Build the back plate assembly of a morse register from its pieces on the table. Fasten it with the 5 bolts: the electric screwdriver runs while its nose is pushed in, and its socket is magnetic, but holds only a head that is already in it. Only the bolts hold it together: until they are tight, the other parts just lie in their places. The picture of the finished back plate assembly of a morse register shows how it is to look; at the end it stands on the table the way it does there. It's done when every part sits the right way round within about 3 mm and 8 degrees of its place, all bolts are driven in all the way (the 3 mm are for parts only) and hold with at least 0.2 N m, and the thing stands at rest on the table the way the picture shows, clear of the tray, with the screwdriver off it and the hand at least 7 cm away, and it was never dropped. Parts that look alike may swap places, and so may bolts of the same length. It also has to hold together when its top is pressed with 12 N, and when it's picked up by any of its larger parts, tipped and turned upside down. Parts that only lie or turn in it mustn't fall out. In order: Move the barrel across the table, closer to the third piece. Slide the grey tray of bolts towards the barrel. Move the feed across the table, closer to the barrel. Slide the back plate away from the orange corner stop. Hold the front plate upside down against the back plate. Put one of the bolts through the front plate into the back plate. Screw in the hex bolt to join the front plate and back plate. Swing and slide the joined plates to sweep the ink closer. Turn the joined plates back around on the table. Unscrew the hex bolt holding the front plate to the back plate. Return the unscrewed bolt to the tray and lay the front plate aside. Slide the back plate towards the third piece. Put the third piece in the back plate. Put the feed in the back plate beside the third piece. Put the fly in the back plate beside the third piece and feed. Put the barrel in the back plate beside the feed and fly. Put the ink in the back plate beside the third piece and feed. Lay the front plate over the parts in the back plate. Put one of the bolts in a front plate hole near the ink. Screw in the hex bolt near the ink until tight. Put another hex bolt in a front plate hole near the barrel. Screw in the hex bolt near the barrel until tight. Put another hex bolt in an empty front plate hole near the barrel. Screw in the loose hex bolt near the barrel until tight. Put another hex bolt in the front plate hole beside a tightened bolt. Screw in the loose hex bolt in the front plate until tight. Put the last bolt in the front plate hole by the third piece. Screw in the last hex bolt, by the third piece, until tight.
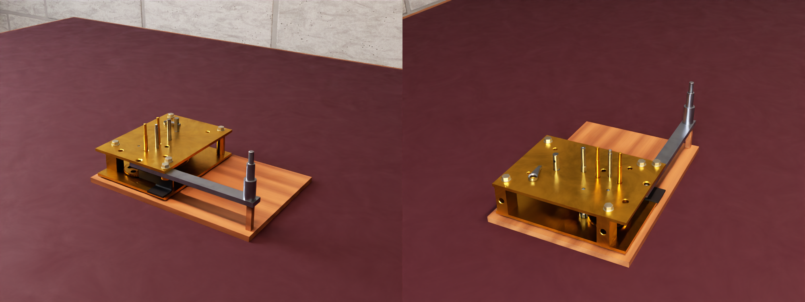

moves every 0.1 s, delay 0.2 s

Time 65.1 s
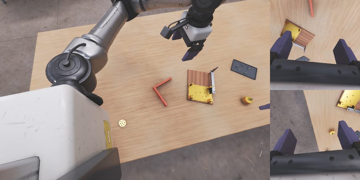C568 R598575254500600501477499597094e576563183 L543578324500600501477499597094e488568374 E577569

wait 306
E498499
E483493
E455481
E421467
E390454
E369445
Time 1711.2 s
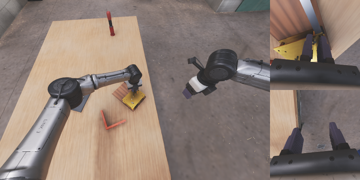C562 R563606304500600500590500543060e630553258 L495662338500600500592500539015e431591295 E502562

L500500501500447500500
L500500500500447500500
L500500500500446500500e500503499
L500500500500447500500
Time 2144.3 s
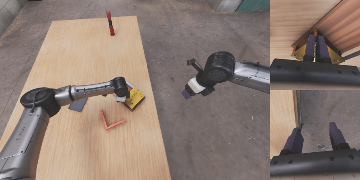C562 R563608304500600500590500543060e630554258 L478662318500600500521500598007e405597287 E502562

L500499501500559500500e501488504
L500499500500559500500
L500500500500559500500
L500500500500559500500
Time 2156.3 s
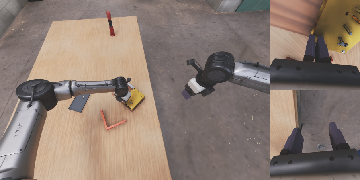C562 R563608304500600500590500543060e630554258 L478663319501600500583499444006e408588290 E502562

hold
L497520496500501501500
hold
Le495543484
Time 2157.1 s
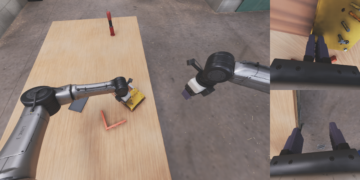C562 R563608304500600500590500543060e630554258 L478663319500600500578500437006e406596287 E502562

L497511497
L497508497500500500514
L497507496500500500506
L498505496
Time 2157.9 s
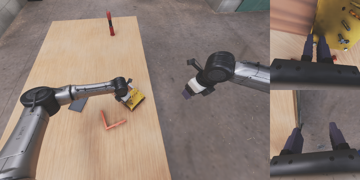C562 R563608304500600500590500543060e630554258 L478663319501600500578499437012e405596287 E502562

hold
hold
hold
hold
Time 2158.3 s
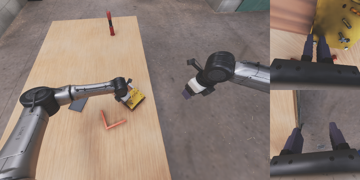C562 R563608304500600500590500543060e630554258 L478663319501600500578499437012e405596287 E502562

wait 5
L500499500500500500520
L500494500
L500487500
L500482501
L500480501
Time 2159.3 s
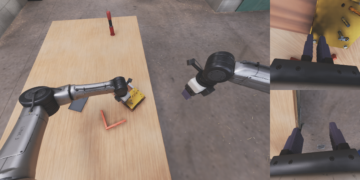C562 R563608304500600500590500543060e630554258 L478661318501600500578499437014e405596287 E502562

L500482500
L499486500
L499493500
L500498500
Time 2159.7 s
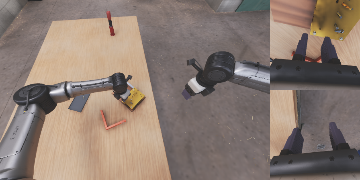C562 R563608304500600500590500543060e630554258 L478653319501600500578499437032e404592288 E502562

hold
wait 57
L500499500
L500494500
L499489500
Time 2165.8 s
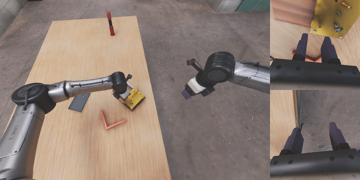C562 R563608304500600500590500543060e630554258 L478652319501600500578499437032e403591288 E502562

L499488501
L500489500
hold
L500498500
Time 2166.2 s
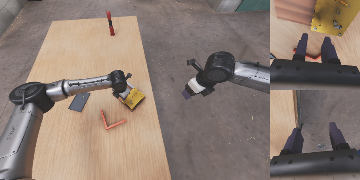C562 R563608304500600500590500543060e630554258 L478648319501600500578499438032e403589289 E502562

L500500500
hold
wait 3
B500500503
B500500508
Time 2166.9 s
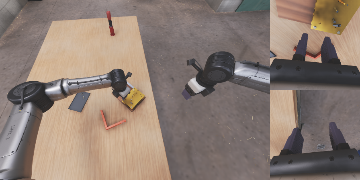C562 R563608304500600500590500543060e630554258 L478647319501600500578499437032e403588289 E502562

B500500515
B500500521
B500500528
B500500535
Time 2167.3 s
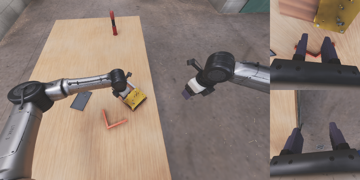C562 R563608304500600500590500543060e631554257 L478647319501600500578499437032e403588290 E502562

B500500541
B500500547
B500500553
B500500558
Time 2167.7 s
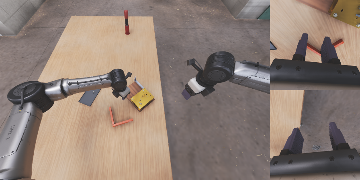C562 R563608304500600500590500543060e631554256 L478647319501600500578499437032e404588290 E502562

B500500562
B500500567
B500500571
B500500575
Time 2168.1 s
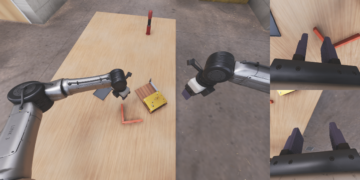C562 R563608304500600500590500543060e632554255 L478647319501600500578499437032e405588291 E502562

B500500578
B500500581
B500500583
B500500585
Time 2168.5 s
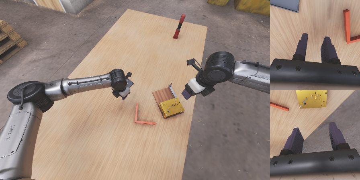C562 R563608304500600500590500543060e632554254 L478647319501600500578499437032e406588291 E502562

B500500585
B500500586
B500500586
B500500585
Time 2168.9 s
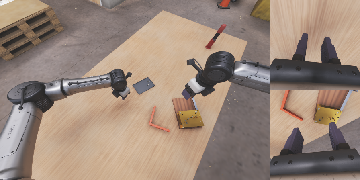C562 R563608304500600500590500543060e632554254 L478647319501600500578499437032e406588292 E502562

B500500584
B500500583
B500500581
B500500577
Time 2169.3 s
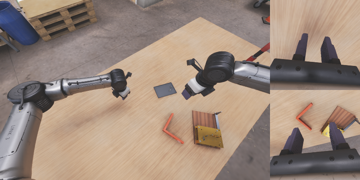C562 R563608304500600500590500543060e632554254 L478647319501600500578499437032e406588292 E502562

B500500574
B500500571
B500500567
B500500562
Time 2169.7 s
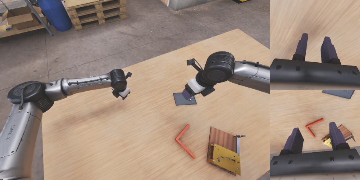C562 R563608304500600500590500543060e632554254 L478647319501600500578499437032e405588291 E502562

B500500557
B500500551
B500500546
B500500540
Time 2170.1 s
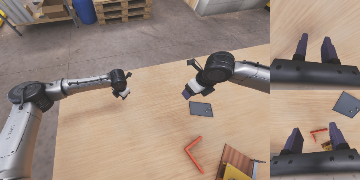C562 R563608304500600500590500543060e631554255 L478647319501600500578499437032e404588291 E502562

B500500534
B500500527
B500500520
B500500514
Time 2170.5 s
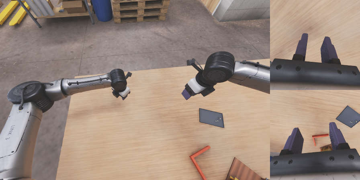C562 R563608304500600500590500543060e631554257 L478647319501600500578499437032e404588290 E502562

B500500507
hold
hold
hold
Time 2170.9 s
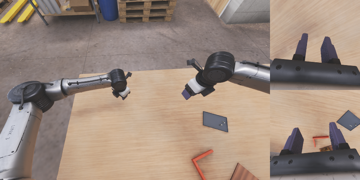C562 R563608304500600500590500543060e630554258 L478647319501600500578499437032e403588289 E502562

hold
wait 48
R501501500501503500472 L497497499500499500500
R503502499502508500500 L492491498500497500500
R506504498503514500500 L483484496500494500500
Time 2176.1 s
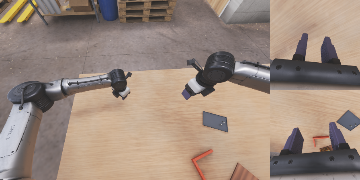C562 R563608304500600500590500543060e630554258 L478647319501600500578499437032e403588289 E502562

R509507497504521501500 L475476494500491500500
R512508497505526501500 L470471492500489500500
R515508496505528500500 L467468490500488500500
R516508497506529500500 L465467490500487500500
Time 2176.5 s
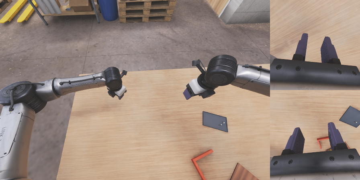C562 R566610304500600504597499524050e632555255 L471640317501600500583499444032e396585286 E502562

R514509497506529500500e508502488 L465465493500487500500
R513509496505529499500 L465465494499487501500
R514508496505529498500 L464465493499487501500
R516509496505530497500 L466468492499487500500
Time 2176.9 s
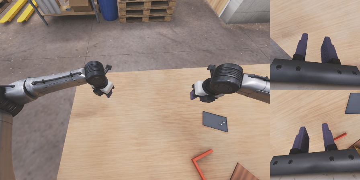C562 R572614302503599512598499481032e636558249 L457627313501600501592499461032e382578279 E502562

R516508496505530496500 L469470492500488500500
R516508495505529496500 L476475495500491500500
R515508496505529496500 L483482496500494501500
R516508495504530496500 L490489497500496501500
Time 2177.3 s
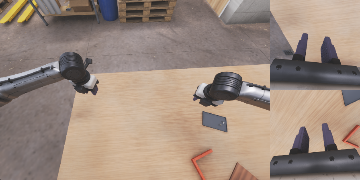C562 R579618300514598516581498441032e638561246 L442613310501600500598499479032e371571270 E502562

R515507495503529495500e499500502
R515507495502529495500
R515508495502530494500
R515509494501530494500
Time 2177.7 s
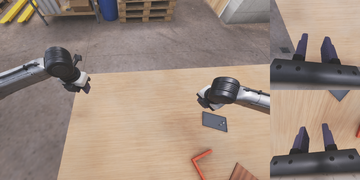C562 R585622298526596513548499412032e639562246 L437608308500600501599500485032e368569266 E502562

R515509493501529494500 L500500500
R515508493500529494500
R515508493500529494500
R514508493499529494500e498502504
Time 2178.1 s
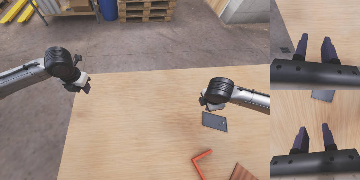C562 R591625295537593501506499400032e638564247 L437608308500600501599500485032e368569267 E502562

R513508493498530495500
R513508493497530495500
R513508492497529495500
R513507492497529495500
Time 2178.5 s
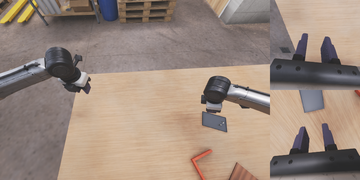C562 R597629292541589482462499407032e637566248 L437608308500600501599500485032e368569267 E502562

R512508493496529495500
R512508493495529496500e500503499
R512508492495529497500 Le500500500
R512508492495529497500e503503495
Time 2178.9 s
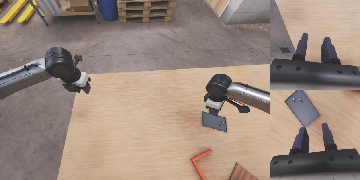C562 R603633289535585461426499432032e637569248 L437608308500600501599500485032e368569267 E502562

R511508492495529498500
R511505494495529499500
R510508494494530499500
R509509495494529499500
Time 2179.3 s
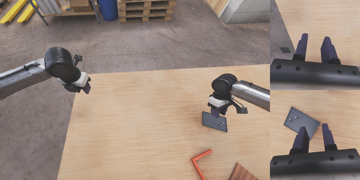C562 R608636286517580443405498470032e638570247 L437608308500600501599500485032e368569267 E502562

R509508495494529500500
R510507495495529501500
R510507495495529502500 L500500500
R510507496495529502500
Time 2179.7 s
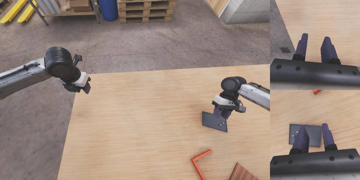C562 R612639284490574434401499514032e640573243 L437608308500600501599500485032e368569267 E502562

R509508496495530503500
R509508497495530503500
R510508497495529503500
R510507498496529504500e506500484
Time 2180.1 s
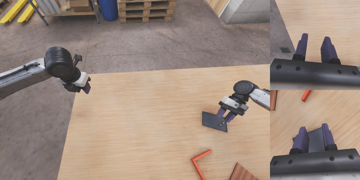C562 R616642282459569440416498555032e642575237 L437608308500600501599500485032e368569267 E502562

R510507499497529505500
R511507500498529505500
R512508499498529505500
R513509499498529505500
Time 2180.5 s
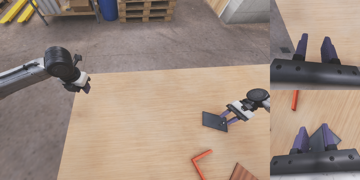C562 R620645282433562459448499585032e645575230 L437607308500600501599500485032e368569267 E502562

R513510500499528505500
R514515499499522504500
R515523496499513503500
R514525496500506501500
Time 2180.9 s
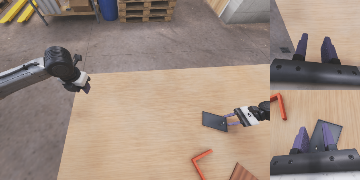C562 R626649282417555490488499599032e647576222 L437607308500600501599500485032e368569267 E502562

R510521497
R507514498
R503507499
R501502500500500500500
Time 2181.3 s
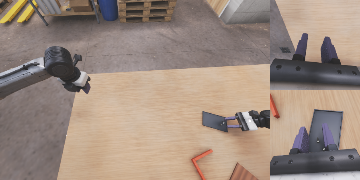C562 R632658280415553501501500600032e646581223 L437607308500600501599500485032e368569267 E502562

hold
hold
hold
hold
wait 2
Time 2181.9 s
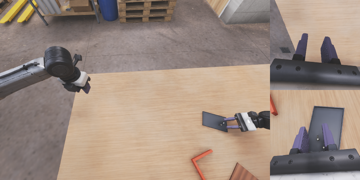C562 R633660280415553501500500600032e646582224 L437607308500600501599500485032e368569267 E502562

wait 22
R500500500500500500482
R500505500500499500500
R499511500500498500500
R499514500500498500500
R499513500500498500500e497512504
R500511500 Le499497500
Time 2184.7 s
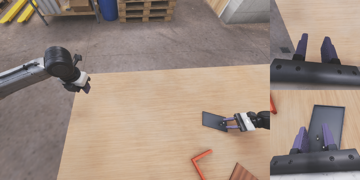C562 R633662280415553499499500600031e645583225 L437607308500600501599500485032e368569267 E502562

R501509499
R501505500
hold
R500501500
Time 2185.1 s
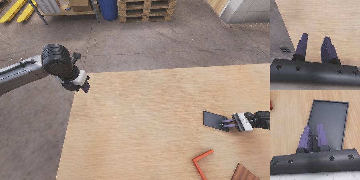C562 R633664280415553498497500600014e644585227 L437605308500600501599500485032e368566267 E502562

hold
hold
hold
hold
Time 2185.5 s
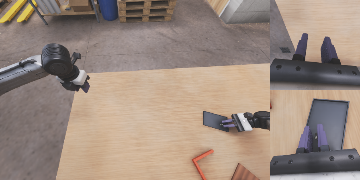C562 R633665280415553498497500600014e644586227 L437605308500600501599500485032e368566267 E502562

hold
hold
R499500499
hold
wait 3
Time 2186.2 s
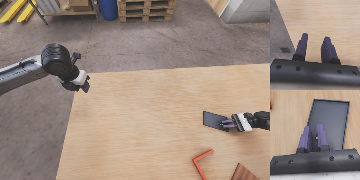C562 R632665280415553498497500600014e644586227 L437605308500600501599500485032e368566267 E502562

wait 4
R501501501e500504498
hold
hold
R500499500
hold
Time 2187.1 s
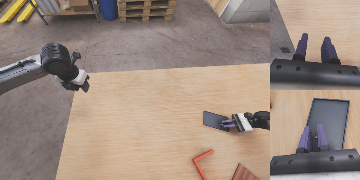C562 R633665280415553498497500600014e644586226 L437604308500600501599500485032e368566267 E502562

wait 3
R500501500
R500502500
R500503500
R500503500e499506498
